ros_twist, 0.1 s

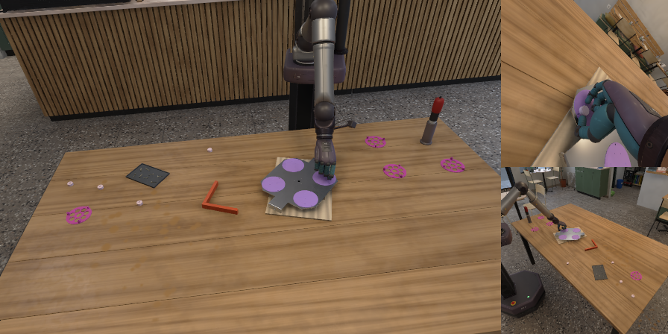R 653 96 24, 1 -2 -100, 99 13 1, 16, tips 17 25 107, 17 68 108, 6 44 74, -10 40 66, -21 39 59. Base. Camera 1681 -10 877, -77 -14 -62, -14 99 -4

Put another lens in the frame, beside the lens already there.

twist: {linear: {x: 0.008, y: -0.052, z: 0.051}, angular: {x: -0.04, y: 0.12, z: -0.04}}
gripper: {position: 0.016}
thumb: {thumb_x: 0.000, thumb_y: 0.000, thumb_z: 0.000}
index: {index_x: 0.000, index_y: 0.000, index_z: 0.000}
middle: {middle_x: 0.000, middle_y: 0.000, middle_z: 0.000}
ring: {ring_x: 0.000, ring_y: 0.000, ring_z: 0.000}
little: {little_x: 0.000, little_y: 0.000, little_z: 0.000}
cmd_vel: {linear: {x: 0.000, y: 0.000}, angular: {z: 0.00}}
